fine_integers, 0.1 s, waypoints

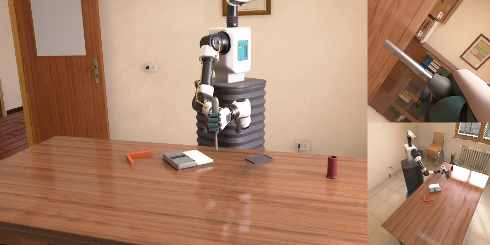R 357 -593 228, -62 -78 -11, 78 -61 -15, 0, tips 35 64 103, 20 38 68, 5 36 68, -9 33 64, -22 31 61. Base. Camera 1525 -1654 653, -75 62 -25, 65 76 -4
35737,-59298,22845,17613,10136,-16990,0,3496,6376,10261,2003,3771,6781,513,3644,6771,-937,3256,6353,-2176,3079,6116,0,0,0

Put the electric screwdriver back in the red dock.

35742,-59266,22904,17641,10175,-16991,0,3445,6484,10180,2105,4551,5861,492,4555,5783,-950,4263,5170,-2143,3885,4814,1390,11,1607
